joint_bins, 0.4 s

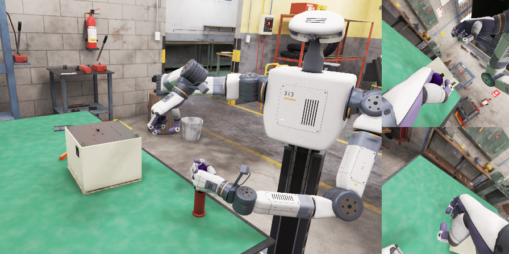R joints 77 67 -59 124 58 -103 76, 497 -330 304, 0 0 -100, 87 -50 0, 14, tips 17 27 106, 17 67 108, 7 44 74, -10 40 66, -21 39 60. L joints 27 -1 -58 78 125 -36 -10, 371 -272 172, -64 -76 11, -77 63 -14, 0, tips 35 -62 104, 20 -37 70, 5 -38 71, -9 -34 67, -22 -33 66. Torso joints 679. Base. Camera 1241 236 655, -80 -50 -32, -55 84 5

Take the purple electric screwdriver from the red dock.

128 128 128 128 128 128 128 36 128 128 128 128 128 128 128 128 128 128 128 128 128 128 128 148 137 115 152 121 150 162 0 128 127 128 128 126 127 128 127 126 127 126 126 128 128 125 127 128 128 128
